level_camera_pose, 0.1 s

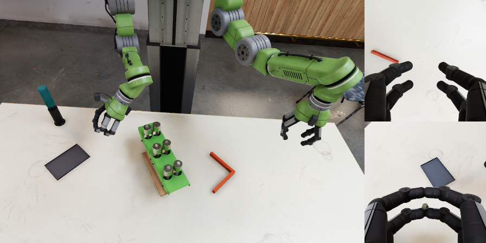R -264 652 515, -60 72 -34, -39 11 91, 0, tips 18 -6 130, 18 5 129, -18 7 129, -18 -8 129. L 426 572 464, 0 100 0, 93 0 -37, 42, tips 18 29 147, 18 -29 147, -18 -29 146, -18 29 147. Base. Camera 1591, 5 75 66, 100 -7 0
R434663379440572466461511591000t500500500i500500500m500500500r500500500 L606643366500600500593500463042t500500500i500500500m500500500r500500500 B500500500

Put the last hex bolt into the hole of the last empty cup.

R444655381426553459456508589000t500508495i500488492m500488493r500512493 Lt500499500m500499500r500501500
